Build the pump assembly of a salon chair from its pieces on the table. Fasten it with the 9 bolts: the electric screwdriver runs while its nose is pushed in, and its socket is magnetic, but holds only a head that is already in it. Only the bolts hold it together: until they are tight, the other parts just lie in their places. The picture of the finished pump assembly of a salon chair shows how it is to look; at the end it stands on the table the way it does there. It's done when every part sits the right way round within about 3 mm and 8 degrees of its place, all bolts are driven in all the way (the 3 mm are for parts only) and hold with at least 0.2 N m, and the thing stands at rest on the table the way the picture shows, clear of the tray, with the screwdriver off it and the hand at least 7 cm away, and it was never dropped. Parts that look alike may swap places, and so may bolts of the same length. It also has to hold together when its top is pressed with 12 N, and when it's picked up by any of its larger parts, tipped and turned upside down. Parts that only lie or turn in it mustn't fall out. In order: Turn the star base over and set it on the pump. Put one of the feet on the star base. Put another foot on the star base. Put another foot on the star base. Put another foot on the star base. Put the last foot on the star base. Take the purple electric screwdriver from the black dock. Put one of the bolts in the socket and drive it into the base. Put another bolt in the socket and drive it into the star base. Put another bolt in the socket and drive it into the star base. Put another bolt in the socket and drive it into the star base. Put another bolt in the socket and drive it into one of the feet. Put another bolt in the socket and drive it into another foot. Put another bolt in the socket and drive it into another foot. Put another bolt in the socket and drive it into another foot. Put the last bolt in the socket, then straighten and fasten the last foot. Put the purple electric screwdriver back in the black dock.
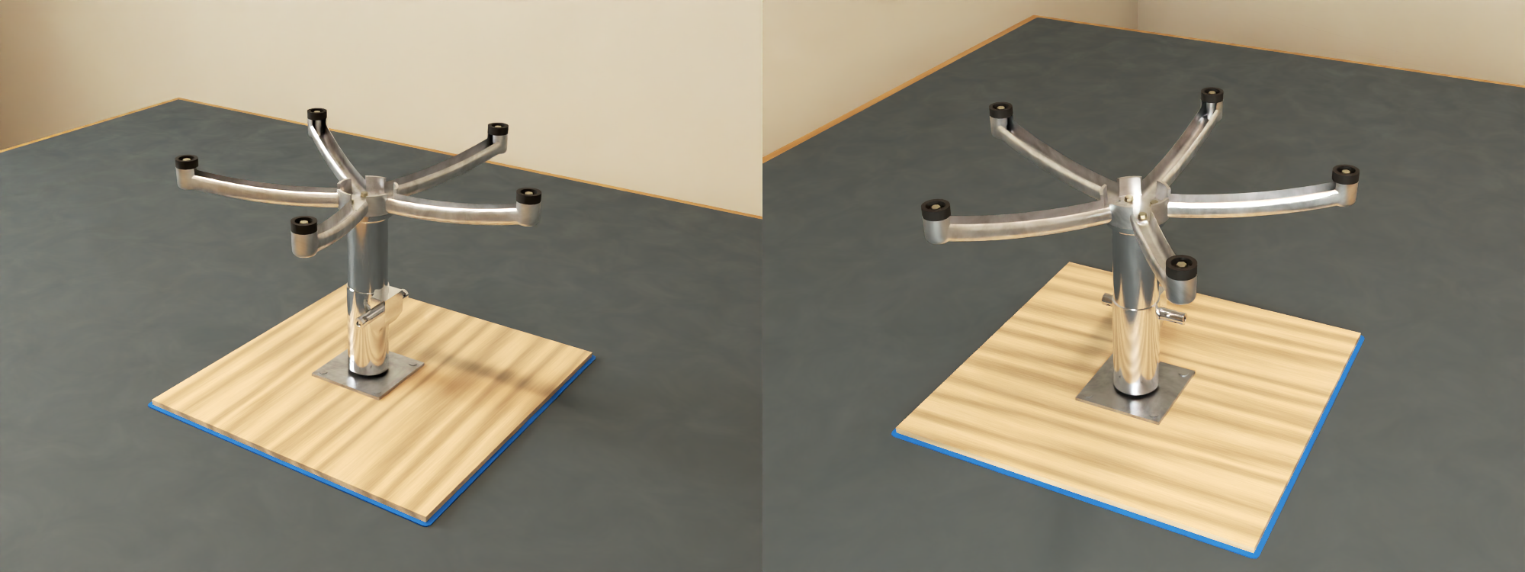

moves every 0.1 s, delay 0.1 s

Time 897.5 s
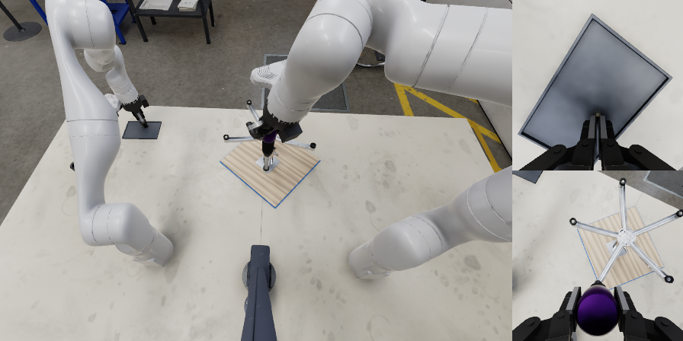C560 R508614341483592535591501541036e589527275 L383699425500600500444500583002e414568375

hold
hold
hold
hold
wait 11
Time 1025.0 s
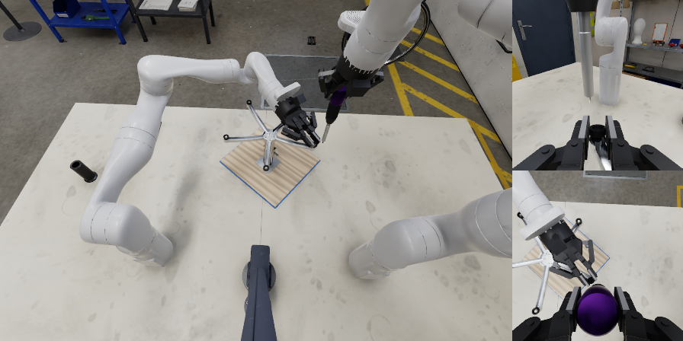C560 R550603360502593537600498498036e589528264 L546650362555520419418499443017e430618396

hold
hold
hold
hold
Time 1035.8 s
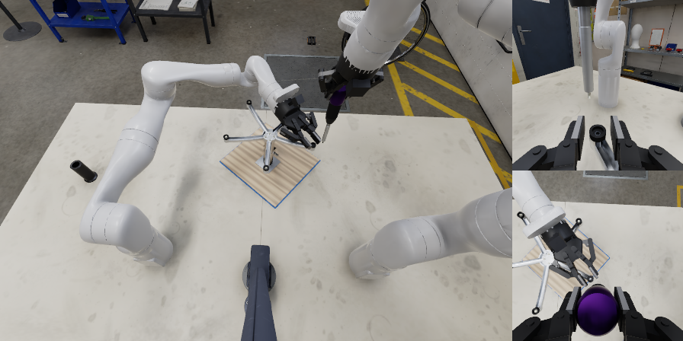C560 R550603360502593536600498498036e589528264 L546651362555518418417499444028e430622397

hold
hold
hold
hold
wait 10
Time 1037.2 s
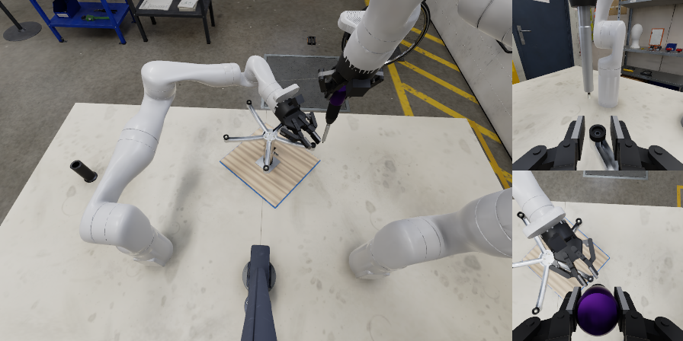C560 R550603360502593536600498498036e589528264 L546651362555518418417499444028e430622397

hold
hold
hold
hold
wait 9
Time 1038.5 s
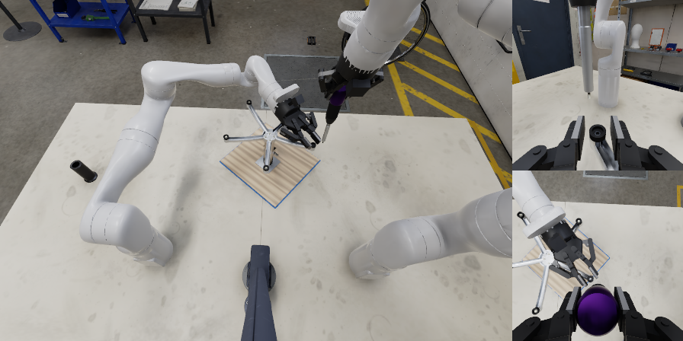C560 R550603360502593536600498498036e589528264 L546651362555518418417499444028e430622397

hold
hold
hold
hold
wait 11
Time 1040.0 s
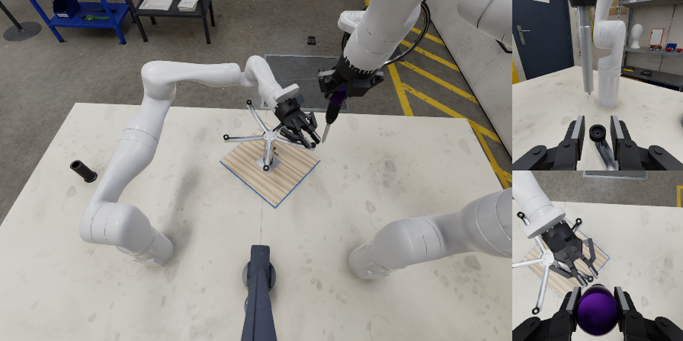C560 R550603360502593536600498498036e589528264 L546651362555518418417499444028e430622397

hold
hold
hold
hold
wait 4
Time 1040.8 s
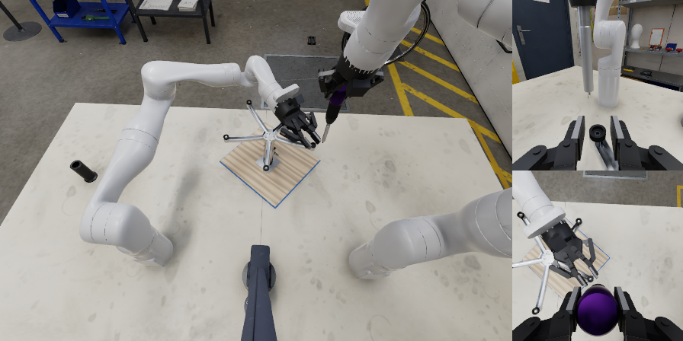C560 R550603360502593536600498498036e589528264 L546651362555518418417499444028e430622397

hold
hold
hold
hold
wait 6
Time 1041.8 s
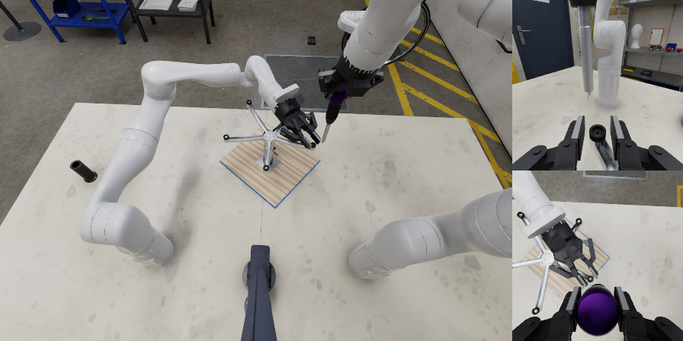C560 R550603360502593536600498498036e589528264 L546651362555518418417499444028e430622397

hold
hold
hold
hold
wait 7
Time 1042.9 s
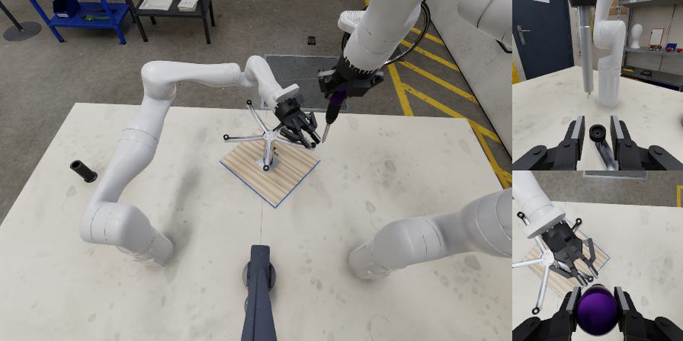C560 R550603360502593536600498498036e589528264 L546651362555518418417499444028e430622397

hold
hold
hold
hold
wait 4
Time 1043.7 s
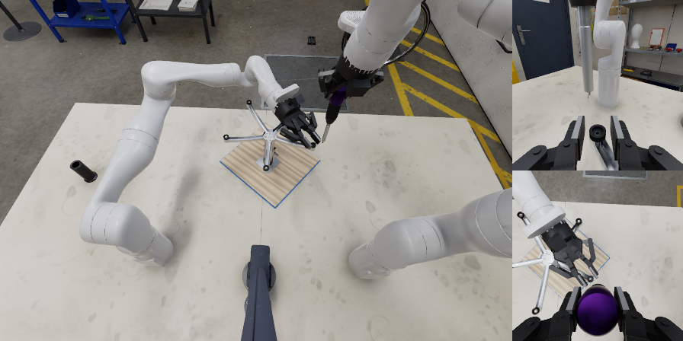C560 R550603360502593536600498498036e589528264 L546651362555518418417499444028e430622397

hold
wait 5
L500498500
L499495501
L497490504
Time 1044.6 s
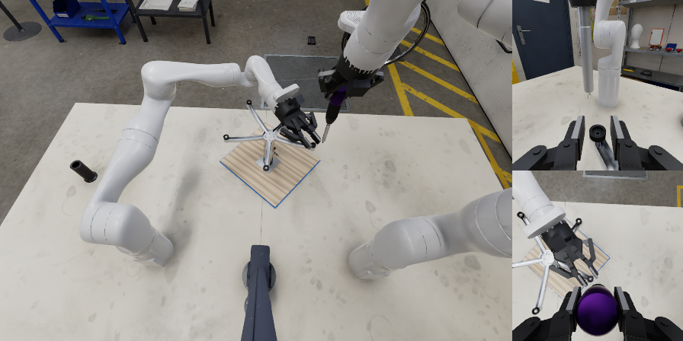C560 R550603360502593536600498498036e589528264 L546651362555518418417499444028e430622397

L494485508
L490480513
L486478515500499501500
L479479517501498501500
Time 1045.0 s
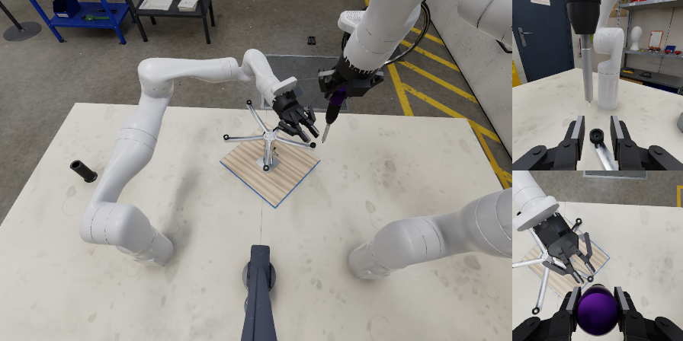C560 R550603360502593536600498498036e589528264 L543645366555517418417499444028e429619396

L471481517502497502505
R497500500501500500500 L463485518503495503500
R494501501502500501500 L458488517504494503507
R492503501503500501500 L454491516504493503500
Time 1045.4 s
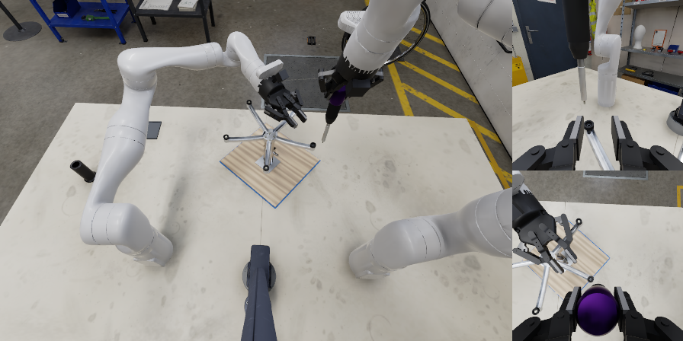C560 R550603360502593537600498498036e589528264 L531637373559521422420498440034e417610395

R493504501503500501500 L452491516503493503506
R493505501503500501500 L452491516503493503500
R495505501 L452492516503494503505
R497502500501500501500 L452492516503494503500
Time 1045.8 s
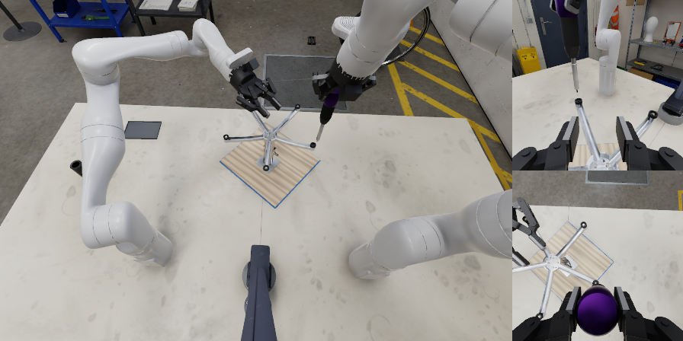C560 R547605361501591541600500497036e590529263 L511633381566528430428498431041e395601389

L452492516503494503506
L452491515503495503500
L453491515503496503503
L453491515502496502500
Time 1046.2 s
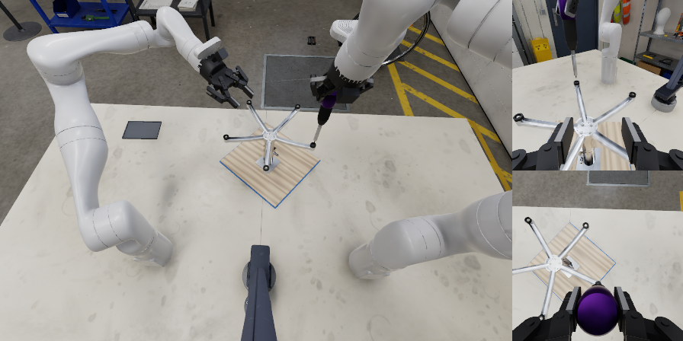C560 R546606361500591542600501497036e590529263 L490629388571534438434499425053e379594381

L453492515501497502500
L453492516
R500500500 L453491515e487506495
L452492515
